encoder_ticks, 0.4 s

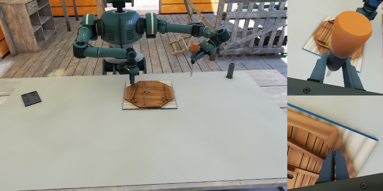R joints 83 3 -100 103 -99 81 -22, 324 67 46, 0 0 -100, -84 -54 0, 5. L joints 34 83 -21 77 -45 98 -80, 406 442 247, 13 -79 -60, -99 -17 1, 29. Torso joints 327. Base. Camera 1610 95 793, -83 3 -55, 5 100 -1
2995,2087,910,3216,920,2975,1799,5,2439,2987,1807,2928,1533,3158,1132,29,327,0,0,2048

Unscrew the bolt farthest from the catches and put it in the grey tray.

3018,2086,890,3217,942,2946,1236,0,2439,2988,1808,2928,1534,3158,1132,0,327,0,0,2048
